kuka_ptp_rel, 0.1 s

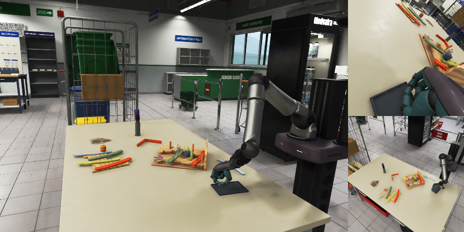R joints 7 58 33 95 93 -62 -45, 584 40 14, 2 -2 -100, 51 -86 3, 0, tips 18 41 105, 19 54 107, 7 45 63, -10 43 56, -22 42 51. Torso joints 643. Base. Camera 1181 916 573, -37 -90 -22, -93 37 3

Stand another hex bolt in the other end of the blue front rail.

PTP_REL {A1 0.10, A2 -0.06, A3 0.00, A4 0.06, A5 -0.02, A6 0.05, A7 -0.05}
